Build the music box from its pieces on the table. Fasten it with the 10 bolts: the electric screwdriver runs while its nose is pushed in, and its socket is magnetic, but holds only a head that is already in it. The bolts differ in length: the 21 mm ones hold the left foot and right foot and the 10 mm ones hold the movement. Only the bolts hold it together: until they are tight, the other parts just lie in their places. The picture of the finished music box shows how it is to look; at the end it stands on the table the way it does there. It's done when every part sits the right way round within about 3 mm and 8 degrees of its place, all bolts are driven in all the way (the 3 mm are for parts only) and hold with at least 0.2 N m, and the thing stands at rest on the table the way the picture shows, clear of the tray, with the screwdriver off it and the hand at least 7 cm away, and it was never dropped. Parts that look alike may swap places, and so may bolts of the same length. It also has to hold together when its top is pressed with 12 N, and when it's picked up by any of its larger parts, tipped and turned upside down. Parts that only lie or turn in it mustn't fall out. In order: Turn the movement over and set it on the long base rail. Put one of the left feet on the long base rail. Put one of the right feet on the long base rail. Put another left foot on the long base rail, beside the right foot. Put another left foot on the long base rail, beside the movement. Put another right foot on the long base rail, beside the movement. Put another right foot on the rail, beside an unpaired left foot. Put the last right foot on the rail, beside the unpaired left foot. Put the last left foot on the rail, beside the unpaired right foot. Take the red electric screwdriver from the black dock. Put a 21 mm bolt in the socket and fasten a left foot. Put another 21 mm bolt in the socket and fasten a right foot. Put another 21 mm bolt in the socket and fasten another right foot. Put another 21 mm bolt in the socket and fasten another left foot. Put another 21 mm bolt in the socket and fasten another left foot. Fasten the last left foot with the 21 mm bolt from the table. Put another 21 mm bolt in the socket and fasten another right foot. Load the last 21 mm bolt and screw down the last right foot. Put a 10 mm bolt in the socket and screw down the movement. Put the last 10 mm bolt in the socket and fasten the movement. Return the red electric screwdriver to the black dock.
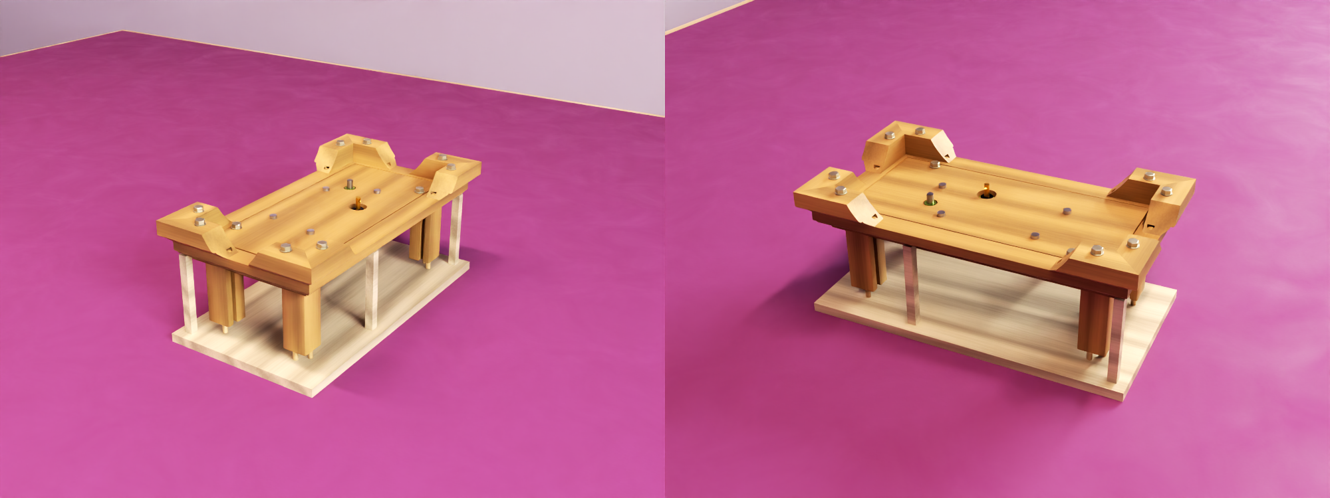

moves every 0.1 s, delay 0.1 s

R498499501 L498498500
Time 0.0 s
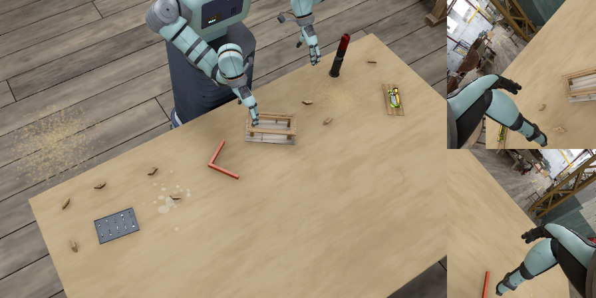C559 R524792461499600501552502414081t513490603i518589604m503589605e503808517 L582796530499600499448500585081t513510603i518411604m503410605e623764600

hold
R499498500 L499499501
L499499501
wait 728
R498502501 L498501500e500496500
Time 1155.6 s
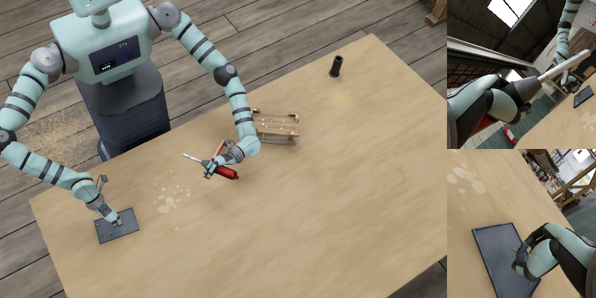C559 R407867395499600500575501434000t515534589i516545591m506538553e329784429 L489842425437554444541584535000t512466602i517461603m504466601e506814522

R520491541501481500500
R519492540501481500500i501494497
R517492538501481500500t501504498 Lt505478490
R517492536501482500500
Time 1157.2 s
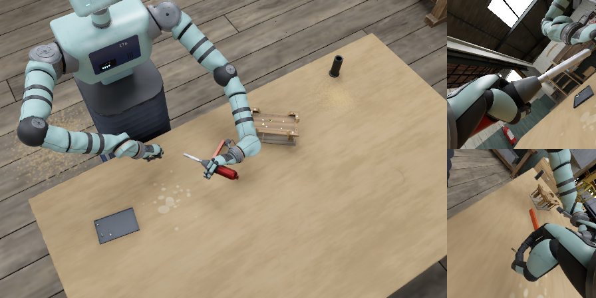C559 R439856453498600499591502541000t515533590i516544591m506538553e361768427 L489842425437554444541584535000t512466602i517461603m504466601e505813522

R515493525501481499500
R515494522501481499500
R516494519500481500500
R517493516500482500500
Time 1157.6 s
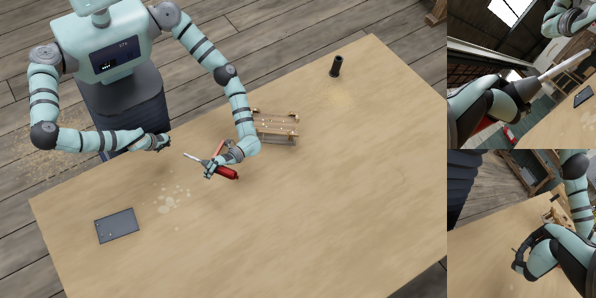C559 R447854463499600499575501566000t515533590i516544591m506538553e368775428 L489842425437554444541584535000t512466602i517461603m504466601e506813522

R518493513500482500500
R518493508500483499500
R517493502500484499500i501495496
R515494497500489500500e520506509
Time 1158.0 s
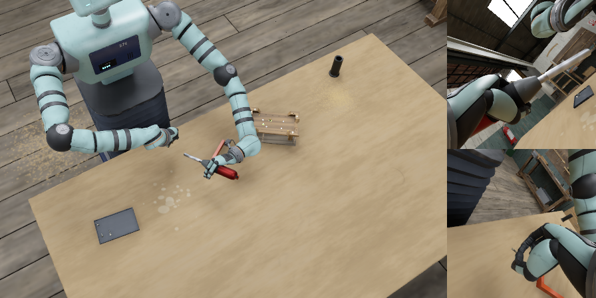C559 R455851467499600499555501584000t515533590i516544591m506538553e377782430 L490842425437554444541584535000t512466602i517461603m504466601e506813522

R513495495500495500500t500504498
R512495494
R510495494
R506496496
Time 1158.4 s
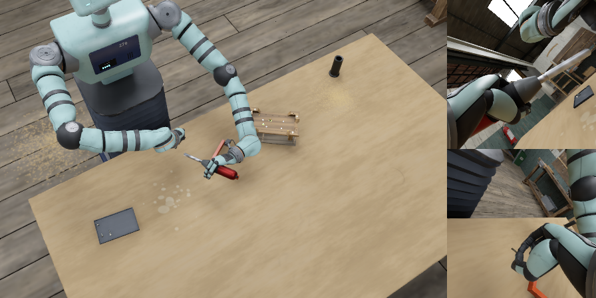C559 R461850464499600500548501588000t515533590i516544591m506538553e384784433 L490842425437554444541584535000t512466602i517461603m504466601e505813522

hold
R499498500
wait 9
Rt500504499
hold
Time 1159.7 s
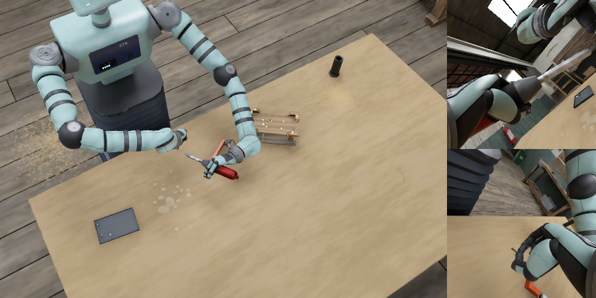C559 R463849463499600499548501588000t515533590i516544591m506538553e385784434 L490842425437554444541584535000t512466602i517461603m504466601e505813522

hold
hold
Ri501494496
L500498507
L502499515
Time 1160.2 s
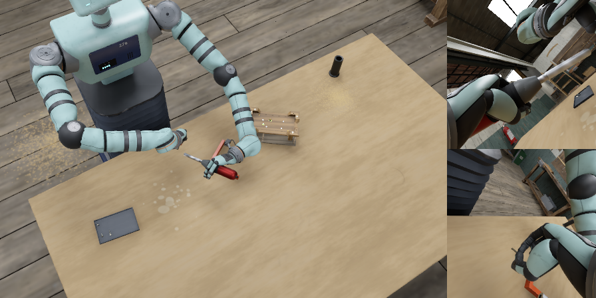C559 R463849463499600499548501588000t515534590i516544591m506538553e385784434 L490842425437554444541584535000t512466602i517461603m504466601e505813522

L503500522
L503501524
L499502521
L493501515
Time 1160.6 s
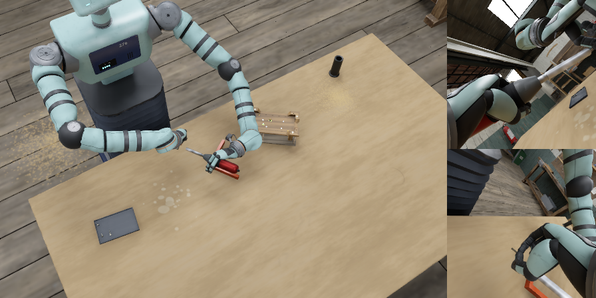C559 R463849463499600499548501588000t515534590i516544591m506538553e385784434 L491843433437554444541584535000t512466602i517461603m504466601e510815531

L492500509
hold
hold
hold
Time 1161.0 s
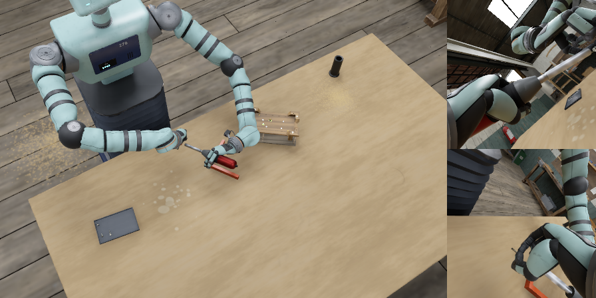C559 R463849463499600499548501588000t515534590i516544591m506538553e385784434 L489844437437554444541584535000t512466602i517461603m504466601e512816536

L498497501
hold
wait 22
Ri501494495
hold
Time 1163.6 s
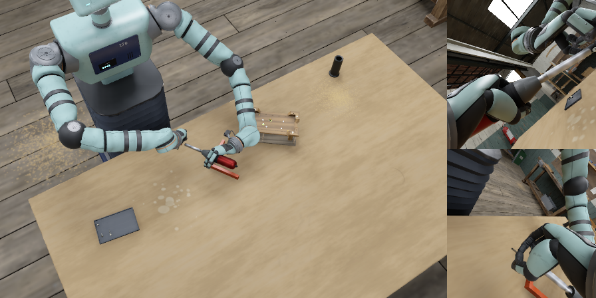C559 R463849463499600499548501588000t515534590i516544591m506538553e385784434 L489844437437554444541584535000t512466602i517461603m504466601e512816536

hold
hold
Rt499503499
hold
hold
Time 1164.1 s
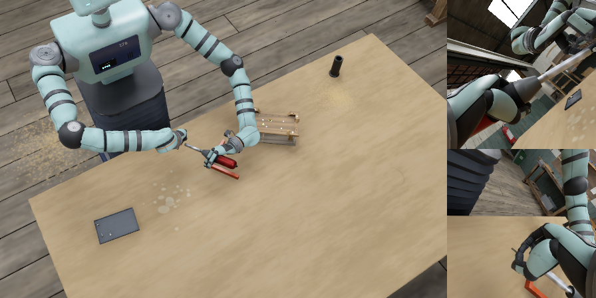C559 R463849463499600499548501588000t515534590i516544591m506538553e385784434 L489844437437554444541584535000t512466602i517461603m504466601e512816536

hold
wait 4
R500498501496500502500 L499498501503499497500
R501497501492502504500 L500499502508498494500
R503497502489503506500 L500499503511497493500
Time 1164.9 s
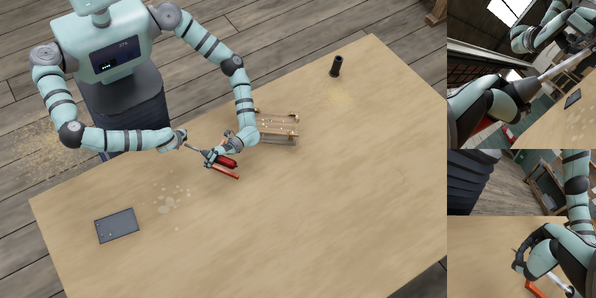C559 R463849463498600497548504588000t515534590i516544591m506538553e386783434 L489844437438556445542583537000t512466602i517461603m504466601e512816536

R503497504487503508500 L501500503514497492500
R503495503487503508500 L501500503514497491500
R503496501488503507500t500503499 L501499503511497492500
R501497500492502504500 L500498502507498495500
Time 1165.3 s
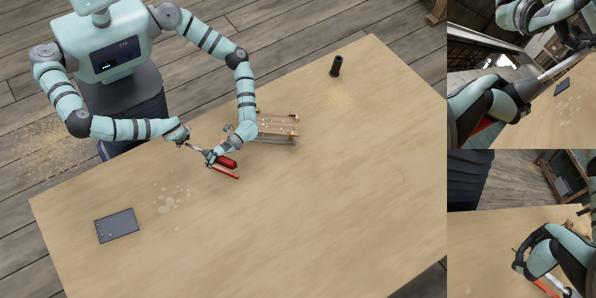C559 R465848464486597480551525583000t515534590i516544591m506538553e394774439 L491846439448572454549569553000t512466602i517461603m504466601e517809539

Lt504479490
hold
hold
Lt504479491
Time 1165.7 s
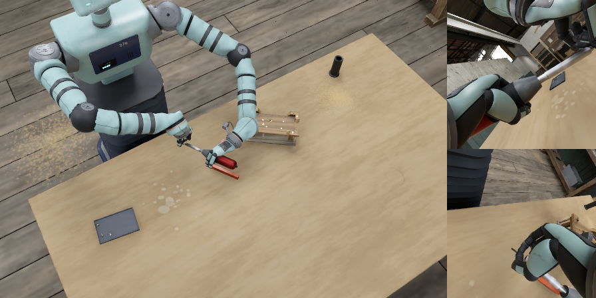C559 R465848463482595473551532580000t515534590i516544591m506538553e397771441 L491847439451577458550564558000t512465602i517461603m504466601e519806539

hold
hold
R499499501
hold
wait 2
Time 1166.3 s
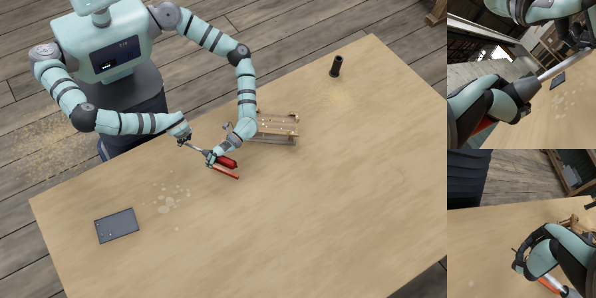C559 R465848463482595473551532580000t515534590i516544591m506538553e397771441 L491847439451576458550564558000t512466602i517461603m504466601e519806539

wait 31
R499498502499501501500
R499498502499503502500
R500498502499503501500
R500498502499502501500
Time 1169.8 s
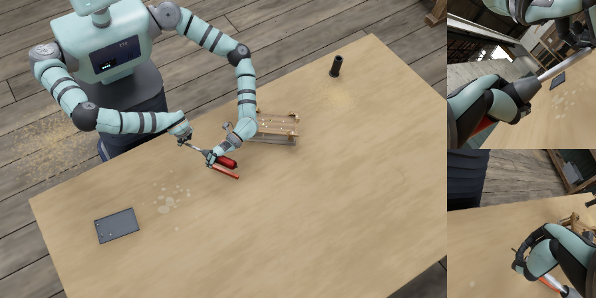C559 R465848464480594473553534578000t515534590i516544591m506538553e398771442 L491847439451576458550564558000t512466602i517461603m504466601e519806539

R500498501
R500498500
R500498500
R500498500
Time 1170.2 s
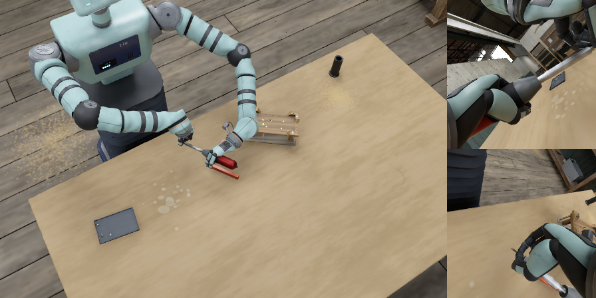C559 R466848464478594473553535577000t515534590i516544591m506538553e399770443 L491847439451576458550564558000t512466602i517461603m504466601e519806539

R500498499
R501497499
hold
hold
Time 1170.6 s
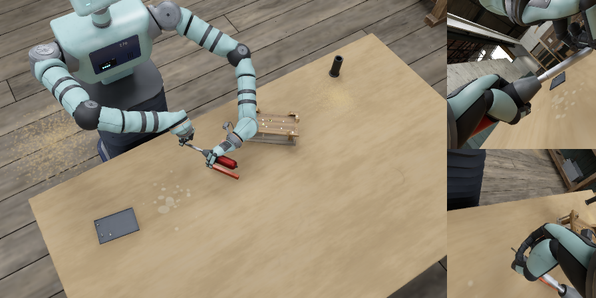C559 R467847463478594473553535577000t516534590i516544591m506538553e399771443 L491847439451576458550564558000t512466602i517461603m504466601e519806539

hold
R498500501t500505497i500497500 Lt505478490
hold
R498497501t500505497
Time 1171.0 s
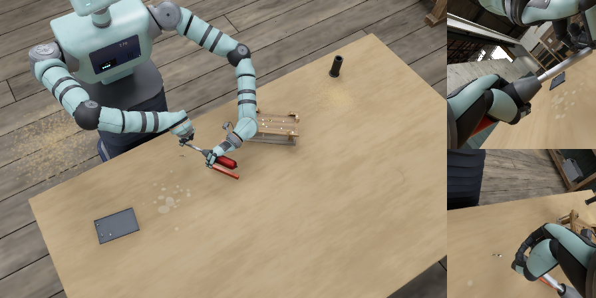C559 R467848463479594473553535577000t515534590i516543590m506538553e399771443 L491847439451576458550564558000t512466602i517461603m504466601e518806539

R499497500t500505497i501496498 Li498522485
R499498500
hold
Li498521486
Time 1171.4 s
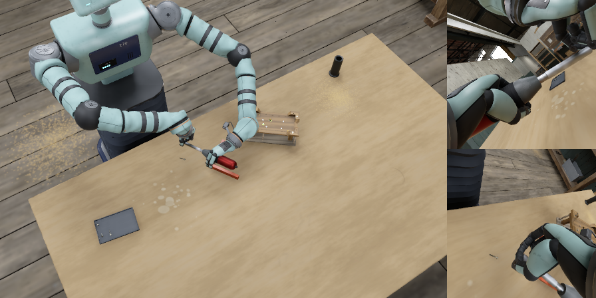C559 R467847463479594473553535577000t515534590i517542590m506538553e399771443 L491847439451576458550564558000t512466602i517461603m504466601e519806539

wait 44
Ri500497498
Rt500501499i500500499m500499503
Rt500495500i499506501m500498506
Rt499492501i498510501m499500506
Rt499492501m499500505
Rt499495501i499505501m500500502
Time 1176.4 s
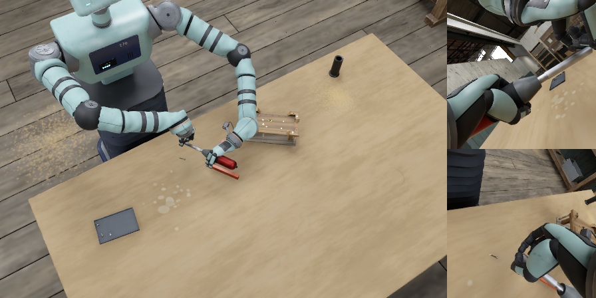C559 R467847463479594473553535577000t515531590i516548591m505537558e399771443 L491847439451576458550564558000t512466602i517461603m504466601e518806539

Rt500498500m500500502
Rm500500502
hold
Li498520487
Rm500500501
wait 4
R497499501 L500497502
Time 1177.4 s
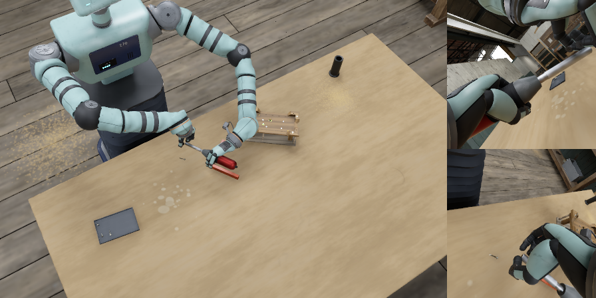C559 R467847463479594473553535577006t515526590i515553592m505537562e399771443 L491847439451576458550564558000t512466602i517461603m504466601e519806539

R491500505 L506497506
R486502508502498499500 L514497511
R487507505506494496500 L523497517
R492513500510491494500 L531497521
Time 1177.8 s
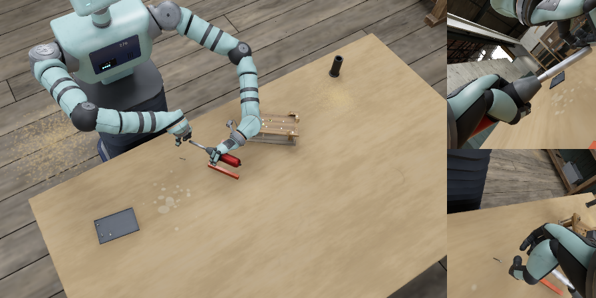C559 R464849465481595474551532580006t515526590i515553592m505537562e397771441 L496847442451576458550564558000t512466602i517461603m504466601e519805541

R498518494512489494500 L534497523
R502521490512488494500 L534497522
R504524489512488494500 L526496518
R504524491511489494500 L517496512
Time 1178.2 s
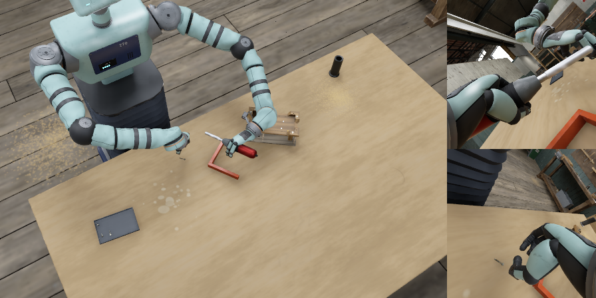C559 R464858462493599490539512591006t515526590i515553592m505537562e392785438 L511846451452577458550564558000t512466602i517461603m504466601e522803546

R502522494507493495500 L508497506
R499518497503497497500
R498509500 L498497501
R498501501500499499500
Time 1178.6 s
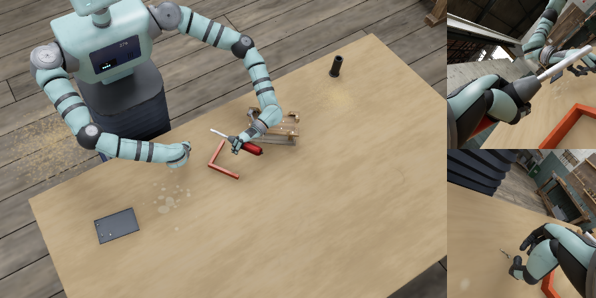C559 R466867460499600499531501595006t515526590i515553592m505537562e393799442 L515846453451576458550564558000t512466602i517461603m504466601e522803547

hold
Lt506477489
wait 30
R498499501
R496503501
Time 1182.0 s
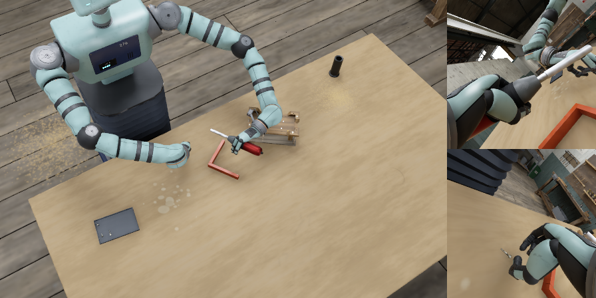C559 R466868460499600499530501595006t515526590i515553592m505537562e393800442 L515846454451576458550564558000t512466602i517461603m504466601e522803547

R494509502499499500500
R494511502
R495510502500499500500
R496508501500499500500
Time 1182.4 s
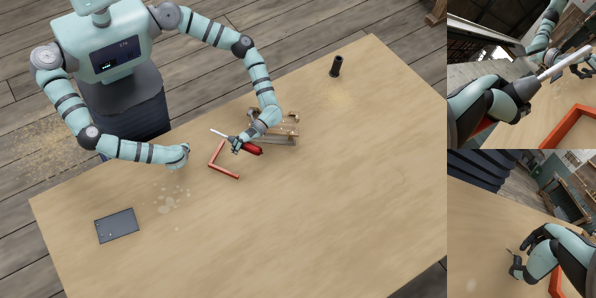C559 R464871461499600499529502596006t515526590i515553592m505537562e392802443 L515846454451577458550564558000t512466602i517461603m504466601e522803547

R497507501
R498504501
hold
hold
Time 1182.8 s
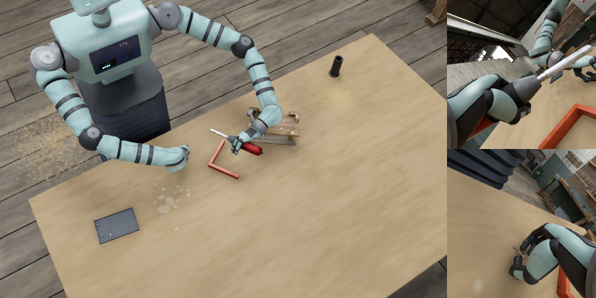C559 R464875461499600499528502596006t515526590i515552591m505537562e393804444 L515846454451576458550564558000t512466602i517461603m504466601e522803547

Rt500503500i500498500
Rt500502500
Rt500504499i500496499m500500498
Rt501505498i501495498m500500497
R498500501
Rt500504499i500496499m500500497
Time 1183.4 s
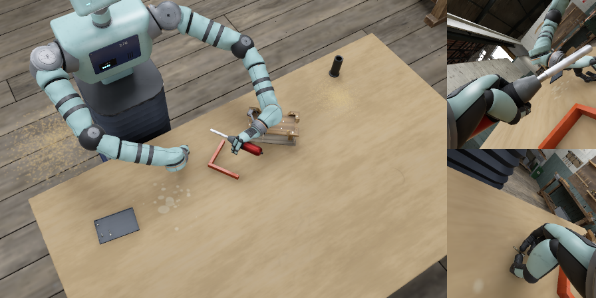C559 R464875461499600499528502596000t515530589i515549590m505536561e393804444 L515846454451576458550564558000t512466602i517461603m504466601e522803547

R499499501i500497500
Rt500503499m500500497
R498499501t500501500i500499501
Rm500500498
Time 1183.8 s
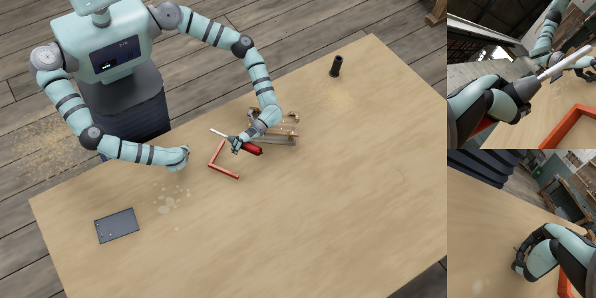C559 R464875461499600499528502596000t515533588i516546589m505536557e393804444 L515846454451576458550564558000t512466602i517461603m504466601e522803547

Rm500501499
Rt500501500
hold
Ri500499500m500500501
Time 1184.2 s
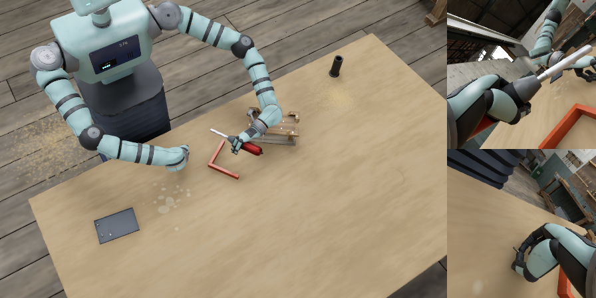C559 R464875461499600499528502596000t515533589i516545589m505537555e393804444 L515846454451576458550564558000t512466602i517461603m504466601e522803547

hold
hold
R498497501
R498494501
R498492500t500502500
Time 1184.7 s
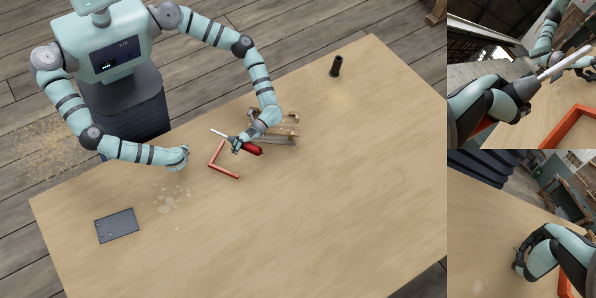C559 R464875461499600499528502596000t515533589i516545590m505537556e393804444 L515846454451576458550564558000t512466602i517461603m504466601e522803547

R498490500i500498500
R498489501t500503499i500497499m500500499
R499489500t500504498i501496498m500500498
R499489500t500505498i501495498
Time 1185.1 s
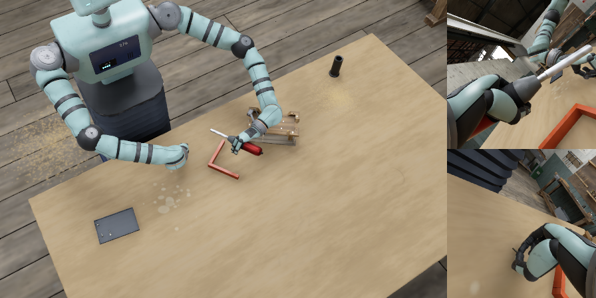C559 R464872461499600498528502596000t515534589i516545590m505537556e392802443 L515846454451576458550564558000t512466602i517461603m504466601e522803547

R498491501m500501498
R498494501
hold
Rm500500499
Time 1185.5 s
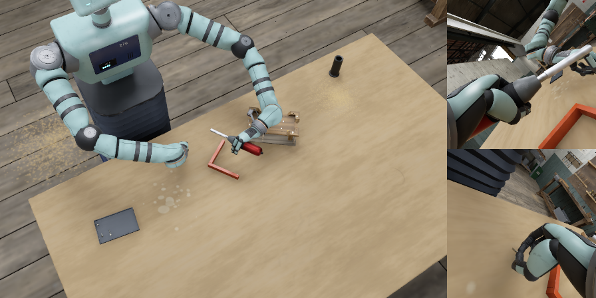C559 R464869461499600498528502596000t515534590i516545591m505538554e391801442 L515846454451576458550564558000t512466602i517461603m504466601e522803547

hold
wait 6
Ri501495497
R499497502499500499500 L497497501499499499500
R502492508499500497500 L494498500497497497500
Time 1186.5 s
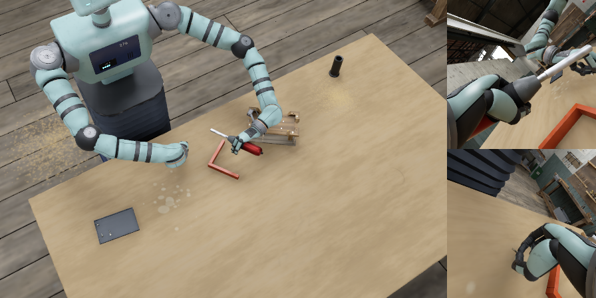C559 R464869461499600498528502596000t515534590i516545591m505538553e391801442 L515846453452576457550564558000t512466602i517461603m504466601e522803547

R505487516498500494500 L491499500494495495500
R507486524497501489500e496492495 L488500501491493493500
R509488526496501487500 L487500501490491491500
R510493519497501488500 L487499501490491491500
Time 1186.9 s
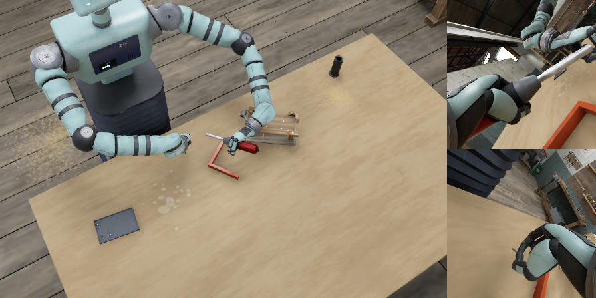C559 R468864469511599494529502596000t515534590i516545591m505538553e390798440 L511847453462575446550566556000t512466602i517461603m504466601e522805553

R511497511498500490500 L487500501490491492500
R511496504499500494500 L489500501491492493500
R511493499t501504498 L491499501494495495500
R510492497 L494499501497498498500
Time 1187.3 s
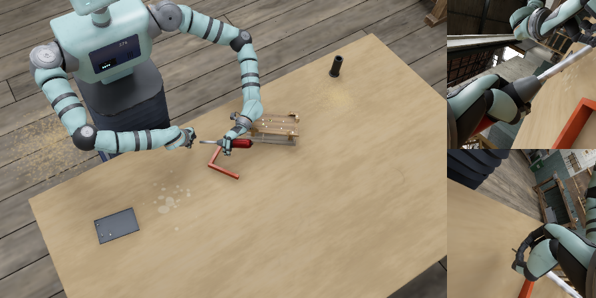C559 R474862473522597491530502595000t515534590i516545591m505538553e390798440 L507848453478570432551568553000t512466602i517461603m504466601e521810562

R507493498 L497498501499499499500
R503495499
hold
R498497500
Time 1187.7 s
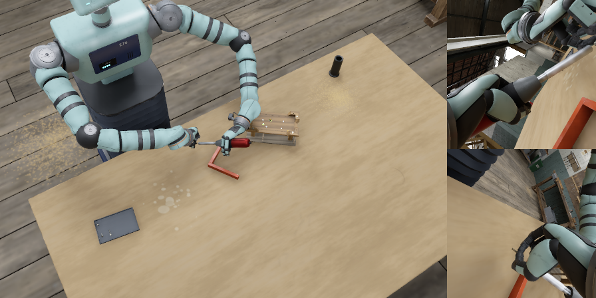C559 R477861472522597491530502595000t515534590i516545591m505538553e393797442 L507848453479569430551568552000t512466602i517461603m504466601e520812564

hold
R498498501
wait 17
Rt501504498
hold
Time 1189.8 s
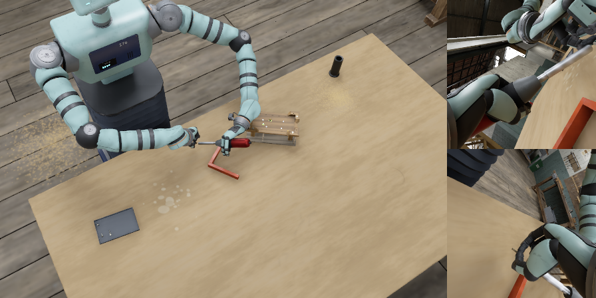C559 R477860472522597491530502595000t515534590i516545591m505538553e393797442 L507848453479569430551568552000t512466602i517461603m504466601e520812564

hold
R499499500
hold
R498498501 Li498520488
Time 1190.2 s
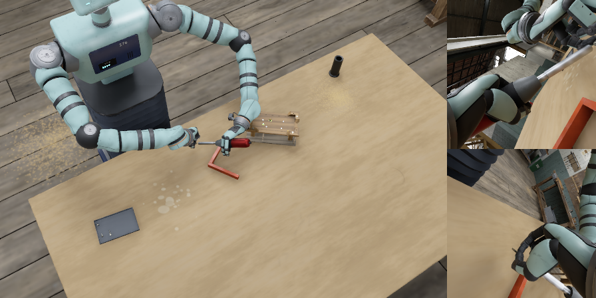C559 R477861471522597491530502595000t515534590i516544591m505538553e393797442 L507848453479569430551568552000t512466602i517461603m504466601e520812564

R498497501
R498499501 Lt506477489i498520487
R498498501
R499499500
